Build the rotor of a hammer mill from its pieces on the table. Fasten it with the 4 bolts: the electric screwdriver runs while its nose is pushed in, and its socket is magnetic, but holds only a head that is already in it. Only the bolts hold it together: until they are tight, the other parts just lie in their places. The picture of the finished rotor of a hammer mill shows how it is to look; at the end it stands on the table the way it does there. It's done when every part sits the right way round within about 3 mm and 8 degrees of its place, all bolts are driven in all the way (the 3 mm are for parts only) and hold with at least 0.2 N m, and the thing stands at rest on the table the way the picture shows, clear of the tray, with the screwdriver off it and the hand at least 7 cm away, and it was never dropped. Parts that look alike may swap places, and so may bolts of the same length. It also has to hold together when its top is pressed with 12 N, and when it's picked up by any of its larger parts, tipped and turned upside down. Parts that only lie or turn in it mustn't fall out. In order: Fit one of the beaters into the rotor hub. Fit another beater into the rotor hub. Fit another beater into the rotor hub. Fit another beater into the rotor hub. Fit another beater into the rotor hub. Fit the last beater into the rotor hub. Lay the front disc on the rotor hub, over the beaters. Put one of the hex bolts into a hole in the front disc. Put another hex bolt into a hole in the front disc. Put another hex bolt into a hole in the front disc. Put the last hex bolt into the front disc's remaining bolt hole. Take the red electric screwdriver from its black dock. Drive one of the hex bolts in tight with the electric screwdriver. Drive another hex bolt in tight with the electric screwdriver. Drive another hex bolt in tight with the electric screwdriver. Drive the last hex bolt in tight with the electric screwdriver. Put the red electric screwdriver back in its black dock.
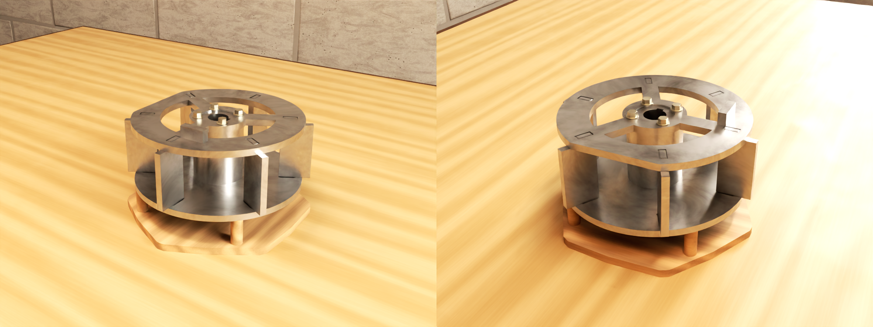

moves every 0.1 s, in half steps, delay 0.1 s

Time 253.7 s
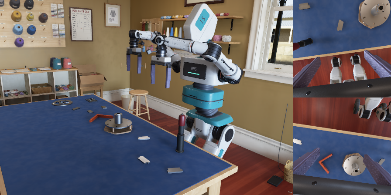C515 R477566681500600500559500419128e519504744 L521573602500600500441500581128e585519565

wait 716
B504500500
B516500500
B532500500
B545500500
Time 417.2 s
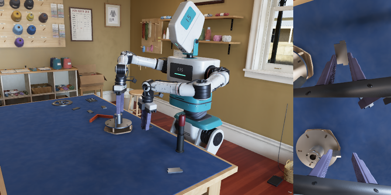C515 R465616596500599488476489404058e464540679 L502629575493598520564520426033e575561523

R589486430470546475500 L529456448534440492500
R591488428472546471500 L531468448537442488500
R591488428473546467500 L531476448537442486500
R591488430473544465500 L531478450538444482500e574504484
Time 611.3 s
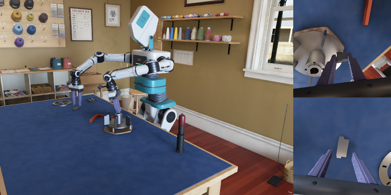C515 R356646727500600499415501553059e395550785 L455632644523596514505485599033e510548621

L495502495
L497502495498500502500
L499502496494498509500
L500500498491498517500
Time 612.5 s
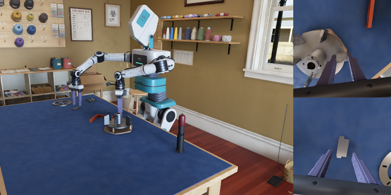C515 R356646727500600499415501553059e395550785 L456634645500600500505500600033e522546617

hold
hold
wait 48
R500504500
R500512500
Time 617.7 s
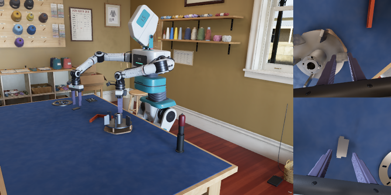C515 R356646727500600499415501553059e395550785 L456634645500600500505500600033e523546617

R500522500
R500532498
R502534498
R500522500
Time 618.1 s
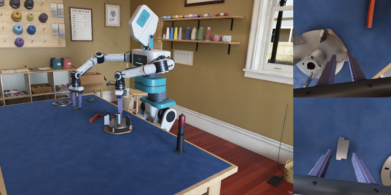C515 R357652727500600499415501553059e395553783 L456634645500600500505500600033e523546617

R500510502
hold
hold
R500500500
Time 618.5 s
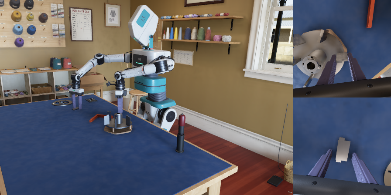C515 R357654727500600499415501553059e395554783 L456634645500600500505500600033e523546617

R500500500500500500460 L502504500500500500525
R500500500500500500460
R500500500500500500460
R500500500500500500460
R500500500500500500490
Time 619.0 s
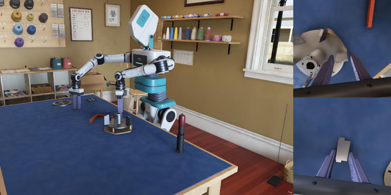C515 R357654727500600499415501553033e395554783 L457635645500600500505500600057e523546617

R500500500502500500490
R500500500502500500490
R500500500500500500500
hold
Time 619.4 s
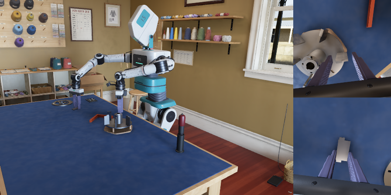C515 R357654727500600500415500553033e395554783 L457635645500600500505500600058e523546617

hold
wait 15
R500494500 L500494502
R500486498 L500486502
R502470498498496500500 L500470502
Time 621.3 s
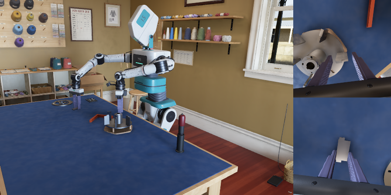C515 R357653727500600500415500553033e395553783 L457634645500600500505500600058e523545617

R508456499497492495500 L502454502
R521450497491480490500 L499444508502500500500
R536448494486466487500 L492438513504504503500
R550454494478454484500 L479446531507510507500
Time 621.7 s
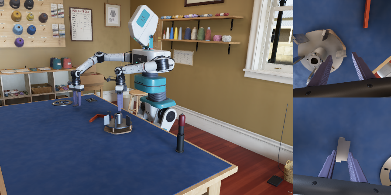C515 R360644726505600495409507542033e395549790 L456623646499600501506500600058e525541617

R560460492473444481500 L463460552510514514500e487486506
R564464491469440482500 L449476571513518518500
R567464489464440484500e504506547 L441486581517522521500
R567462489462442485500 L436490589516524525500
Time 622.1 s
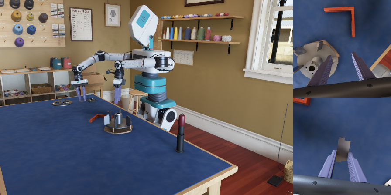C515 R373634724522595480403522498033e395549802 L447615659488599509518493598058e520540618

R565462489459442489500 L436492589516524527500
R564466491455444492500 L436492591516524527500
R563464488452448494500 L434488590513524529500e463516512
R558466492454454496500 L436488591513522531500
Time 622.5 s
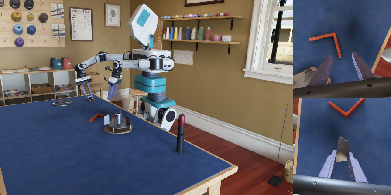C515 R388626722541584464416520450033e397554811 L433613679473593524538487592058e511543620

R552468495458460499500 L438488589511522532500
R537476498467470501500 L438488589511522532500
R524484500480482501500 L436486589511520532500e458520521
R513492498490490500500 L441488581509518532500
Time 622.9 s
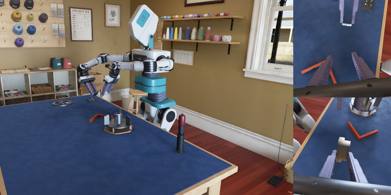C515 R398620721552572455433502426033e399557817 L419610699457582537556491583058e502548625

R504498499496496499500 L453490573505516527500
R500500500 L465492553505510521500
L476494532504506515500
L487496516
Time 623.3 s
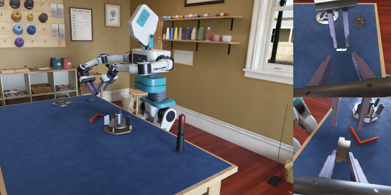C515 R399620721554571454435500424033e399557816 L409608713448572545565499576058e496552629

hold
L500500500
hold
hold
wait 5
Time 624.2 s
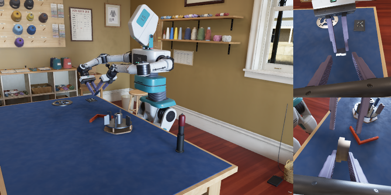C515 R399620721554571454435500424033e399557816 L408608714447571546565500576058e496552629

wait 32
L500500502
L495506505502500502500
L488514508
L479524515504500503500
L472532520503500505500
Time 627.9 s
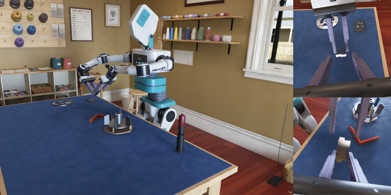C515 R399620721554571454435500424033e399557816 L406610715446570547565500576058e495554630

L477530518503500505500
L484518513e488510510
L491508505
hold
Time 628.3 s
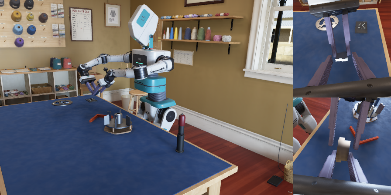C515 R399620721554571454435500424033e399557816 L402616719444568548565500576058e491559633

hold
L500500498500500500460
L500500500500500500460
L500500500500500500460
hold
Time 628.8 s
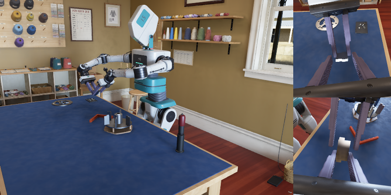C515 R399620721554571454435500424033e399557816 L402615719444568548565500576050e491558633

L500500500500500500460
L500500500500500500490
R500500500500500500530 L500500500500500500490
L500500500500500500490
hold
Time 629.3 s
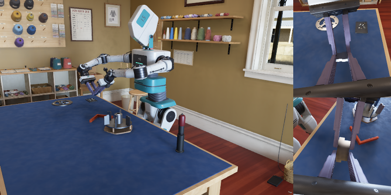C515 R399620721554571454435500424041e399557816 L402616719444568548565500576033e491558633

hold
hold
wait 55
R495494503
R488484510
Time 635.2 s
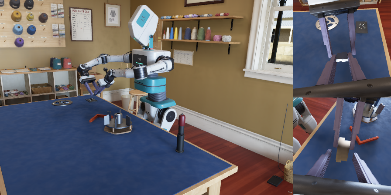C515 R399620721554571454435500424063e399557817 L401616719444568548565500576033e491558633

R476468522 L505496493503496496500
R468454533 L513492484504490489500
R463446536 L528484468508478477500
R462446534e503476509 L541478452512468466500
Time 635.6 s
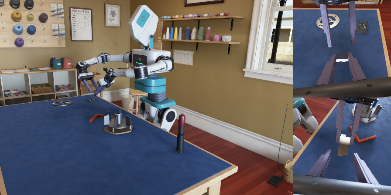C515 R393611727554571454435500424063e400554819 L404614716446570546560494579033e493557631

R471460526 L549472439515458458500
R483476515 L558468433514452454500
R491490507 L560468431512448451500e534454477
Re500498498 L560470431510444453500
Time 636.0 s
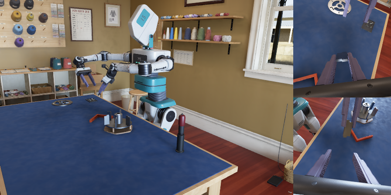C515 R387604732554571454435500424063e400550820 L415608702456581538525471592033e501548625

L559478429508442455500
L559488425505440456500
R500498498 L559490425503438458500e532466489
Re500500502 L561494427500438462500
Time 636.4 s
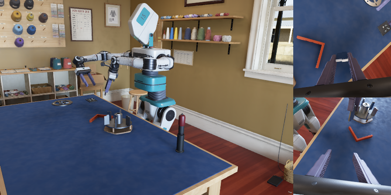C515 R387604732554571454435500424063e400551820 L427604689469591527479465591033e506542623

L561494429498436463500
L563494430496434465500
L563496428491434468500
L561498425489434470500e527474496
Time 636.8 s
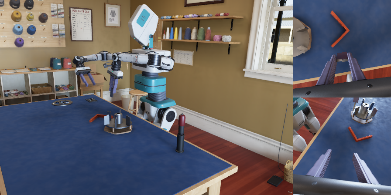C515 R387604732554571454435500424063e400551820 L442602671486598513425481564033e515535620

L561504425487434471500
L559510425484434475500
L559518425482432477500
L559522427479432478500e519492497
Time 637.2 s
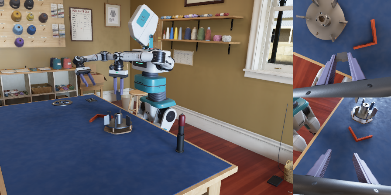C515 R387604731554571454435500424063e400552820 L455604655503600500402503519033e520532619

L558524431475436481500
L557524437474440485500
L547532449478450488500
L535542461481462491500
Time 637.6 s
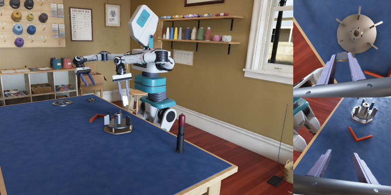C515 R387604732554571454435500424063e400552820 L468610640519597488406515470033e524532619

L520552477489478496500
L510560490494490499500e492518499
L505560497
L498554500
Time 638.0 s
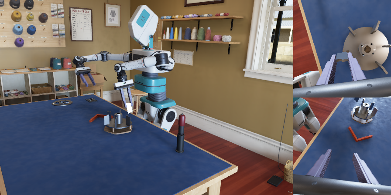C515 R387604731554571454435500424063e400552820 L472622636525595484412515455033e522537618

L498540502
L498524502
L500510500
hold
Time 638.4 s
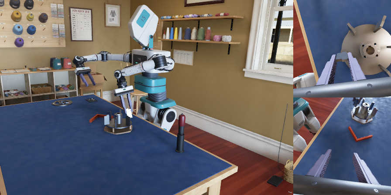C515 R387604731554571454435500424063e400552820 L472630636524596484412515455033e521540618

L500500500
hold
hold
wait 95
L500506500
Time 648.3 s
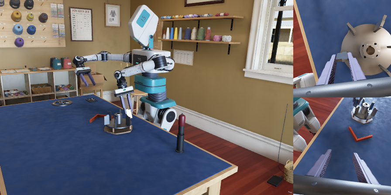C515 R387604731554571454435500424063e400552820 L472630636524596484412515455033e521540618

L500514498
L500514498
L500510500
L498506502
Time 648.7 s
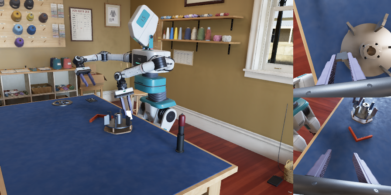C515 R387604731554571454435500424063e400552820 L472632635524596484412515455033e520541618

L495504503
L495504503
L496504501502500502500
L496504499507500509500
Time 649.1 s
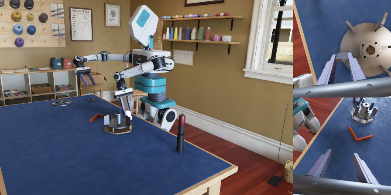C515 R387604732554571454435500424063e400552820 L471633636525595483412515455033e519541618

L500504498511498518500
L504502499512498522500
L505502497512500522500
L505502497513500520500
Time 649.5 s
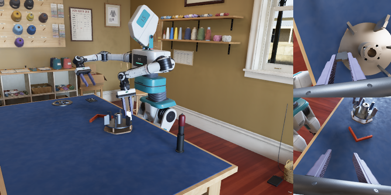C515 R387604731554571454435500424063e400552820 L473633635511599491411506455033e532543615

L505502497513500518500
L502502498508500514500
L502504498
L500504500
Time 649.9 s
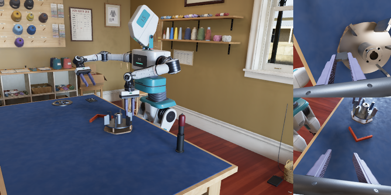C515 R387604732554571454435500424063e400552820 L473634634501600497411500455033e541545615

L500506500
hold
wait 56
L500506498502500500525
Le498494500
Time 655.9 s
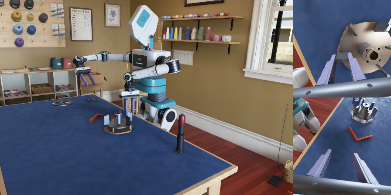C515 R387604732554571454435500424063e400552820 L473634634501600497411500455033e541545615

L502506500500500500500
hold
L500506500
hold
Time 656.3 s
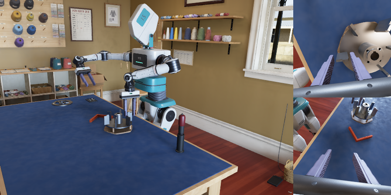C515 R387604731554571454435500424063e400551820 L474635634501600497411500455058e541544615

hold
L502492500
L502484500
L502468500
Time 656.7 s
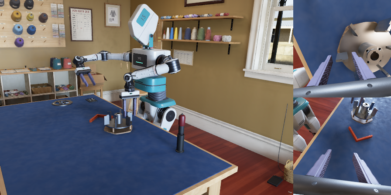C515 R387604731554571454435500424063e400551820 L474634634501600497411500455058e542544615

L502452500
L500442500
L500442500
L500456500
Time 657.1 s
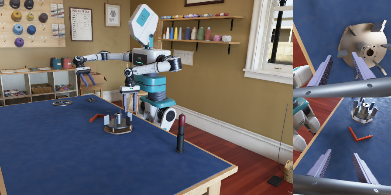C515 R387604732554571454435500424063e400551820 L474623634501600497411500455058e544540615

L500472500
L498486500
hold
hold
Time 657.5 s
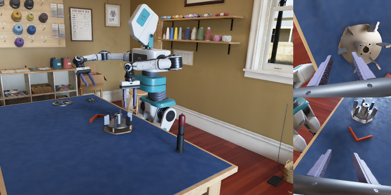C515 R387604732554571454435500424063e400551820 L474617634501600497411500455058e544539615

hold
hold
R500500498 L502500500 B502500505
R502500486500498500500 L513500496500498500500 B508500518
R506500465500492500500 L530502489500492500500 B516500535
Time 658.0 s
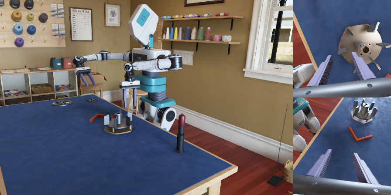C515 R387604729554571454436500423063e397551815 L475617633501600497411500454058e548539615

R509502447500488500500 L545504483500488500500 B522501550
R511502445502488500500 L549502484500488500500 B526502559
R511500457502490500500 L540500491500490500500 B527502560
R508498479 L521500497 B524501554
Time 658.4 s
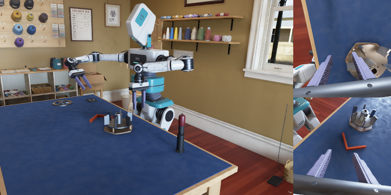C515 R387604693564571469456501410063e378551774 L496618620502600497425499434058e572542619

R497500504498502500500 L496500501500500498500 B518500542
R487498528498508502500 L473498504500506498500 B511500525
R478498547498512502500 L453498504500512500500
R475500553500512500500 L449498503500512500500
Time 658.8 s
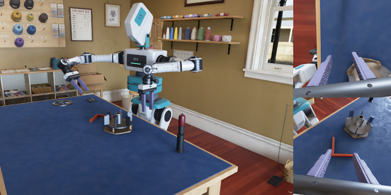C515 R387604677566571475464500407063e372551766 L502618614502600498431500427058e573541618

R482500544500510498500 L459498503500510500500
R490500521500506500500 L476500500
R497500506500502500500
R500500502
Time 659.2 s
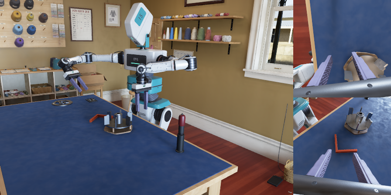C515 R384604685564571470458500409063e372551773 L494617615502600498427500432058e567540616

L498500502
R500502502
hold
R500500500
